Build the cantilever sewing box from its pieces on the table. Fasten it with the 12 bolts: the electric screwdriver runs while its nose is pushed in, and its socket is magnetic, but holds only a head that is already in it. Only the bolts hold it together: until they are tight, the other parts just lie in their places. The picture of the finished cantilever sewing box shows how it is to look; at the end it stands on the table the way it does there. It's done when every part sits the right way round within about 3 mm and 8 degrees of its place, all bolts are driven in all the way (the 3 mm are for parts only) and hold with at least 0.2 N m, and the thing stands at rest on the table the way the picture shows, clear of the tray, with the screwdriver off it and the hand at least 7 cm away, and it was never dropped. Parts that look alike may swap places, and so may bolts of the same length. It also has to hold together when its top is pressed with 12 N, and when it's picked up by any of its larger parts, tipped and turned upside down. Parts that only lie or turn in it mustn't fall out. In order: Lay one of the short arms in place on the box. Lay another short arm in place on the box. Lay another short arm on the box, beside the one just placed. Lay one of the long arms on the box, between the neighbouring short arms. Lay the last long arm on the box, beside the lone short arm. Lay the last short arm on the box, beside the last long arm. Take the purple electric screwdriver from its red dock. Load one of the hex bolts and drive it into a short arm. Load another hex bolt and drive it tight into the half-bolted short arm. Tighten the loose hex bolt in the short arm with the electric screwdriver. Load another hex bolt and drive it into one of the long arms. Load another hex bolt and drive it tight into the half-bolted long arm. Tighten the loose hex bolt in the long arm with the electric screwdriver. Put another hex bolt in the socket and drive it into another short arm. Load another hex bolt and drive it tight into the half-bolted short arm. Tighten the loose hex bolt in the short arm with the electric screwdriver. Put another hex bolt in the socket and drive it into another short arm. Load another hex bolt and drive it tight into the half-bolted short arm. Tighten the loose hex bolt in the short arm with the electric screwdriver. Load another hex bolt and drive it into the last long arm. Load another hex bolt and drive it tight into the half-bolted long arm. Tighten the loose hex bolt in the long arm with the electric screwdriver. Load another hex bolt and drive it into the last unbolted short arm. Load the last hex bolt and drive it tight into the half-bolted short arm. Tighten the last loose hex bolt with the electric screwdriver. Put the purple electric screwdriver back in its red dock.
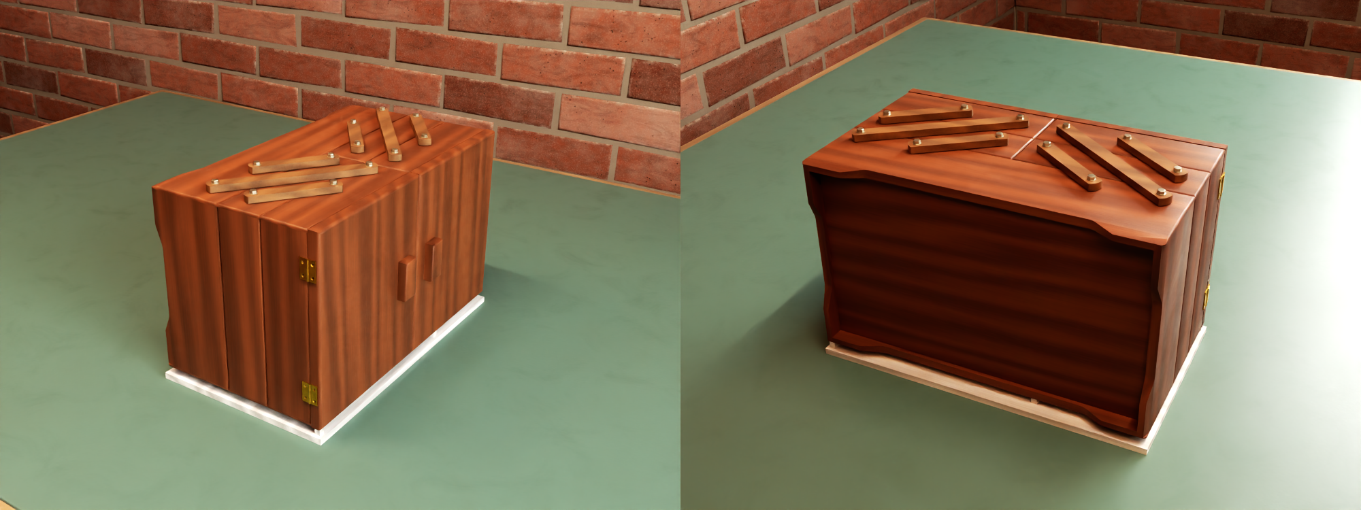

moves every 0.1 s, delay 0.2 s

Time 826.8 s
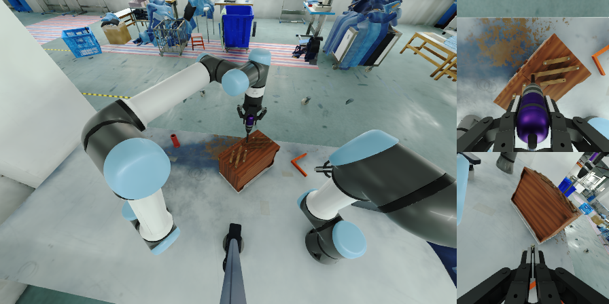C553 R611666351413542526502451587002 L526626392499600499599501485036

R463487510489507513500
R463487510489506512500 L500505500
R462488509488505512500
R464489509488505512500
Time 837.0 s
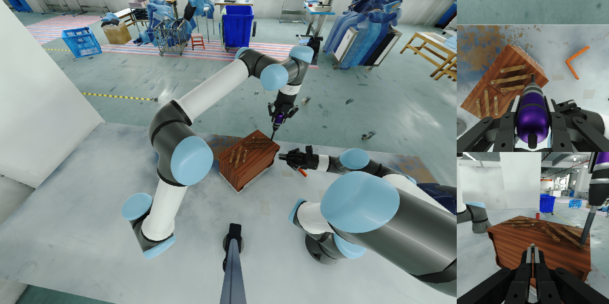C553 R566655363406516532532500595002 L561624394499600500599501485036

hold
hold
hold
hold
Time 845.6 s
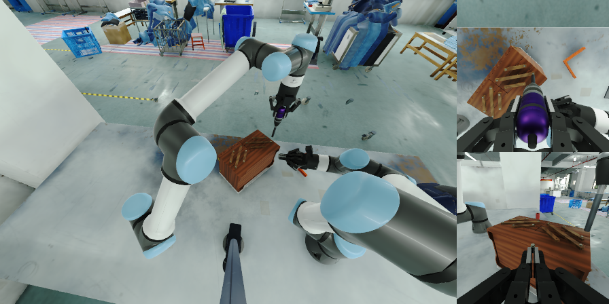C553 R566655363406516532532500595002 L561615394499600500599501485036

hold
hold
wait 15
L501497496
L502494489
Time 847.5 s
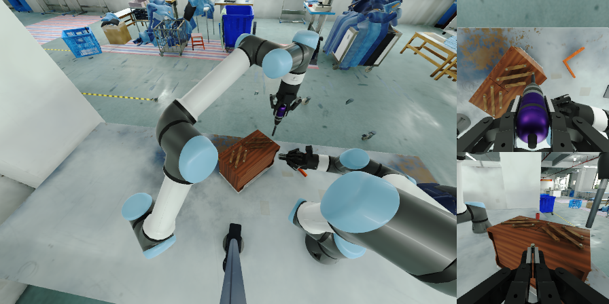C553 R566655363406516532532500595002 L561614395499600500599501485036

L503493477
L504495466
L506497461
L507498461
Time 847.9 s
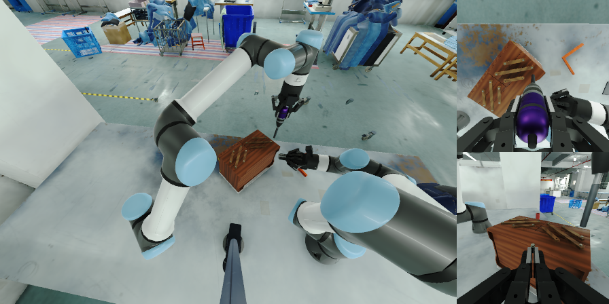C553 R566655363406516532532500595002 L562612388499600500599501485036

L506498465
L504499470
L502500479
L501500484
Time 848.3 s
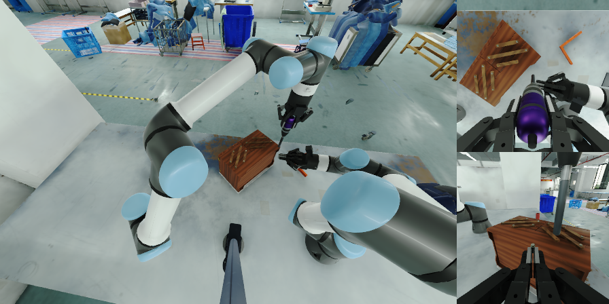C553 R566655363406516532532500595002 L564612372499600500599501485036

L500499490
L500498496
hold
hold
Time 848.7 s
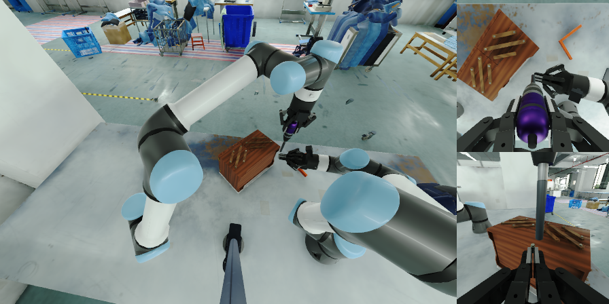C553 R566655363406516532532500595002 L565612366499600500599501485036

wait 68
L500500500500499500500
L499501498500496500500
L498502496500493500500
L498502495500491499500
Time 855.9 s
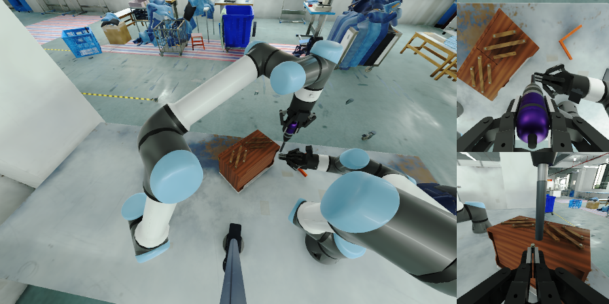C553 R566655363406516532532500595002 L565612366499600500599501487036

L499502496500491499500
L499501498500491500500
L500501499500492500500
L500500500
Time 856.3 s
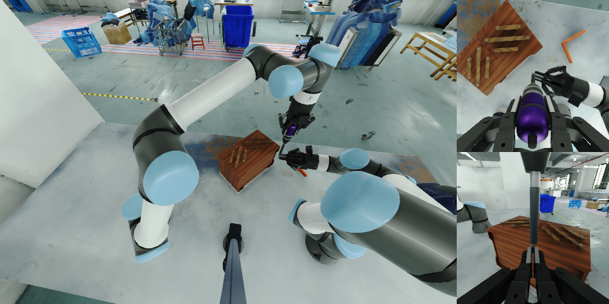C553 R566655363406516532532500595002 L564614364500600500600500499036

hold
hold
hold
hold
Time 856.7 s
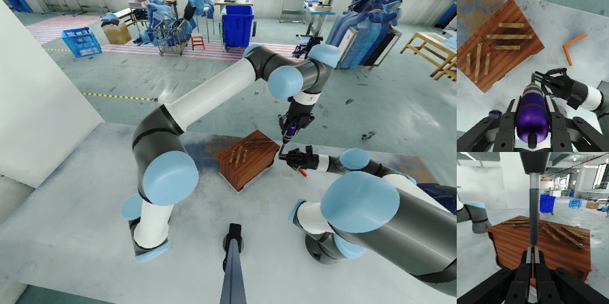C553 R566655363406516532532500595002 L564614364500600500600500505036

hold
hold
hold
hold
hold
hold
hold
hold
hold
hold
hold
hold
L499500500
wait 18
L499500500
L499501499
L499502499
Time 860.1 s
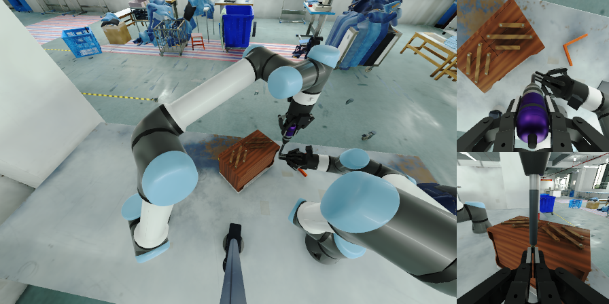C553 R566655363406516532532500595002 L564614364500600500600500505036

L499502500
L499502500
hold
L500500500
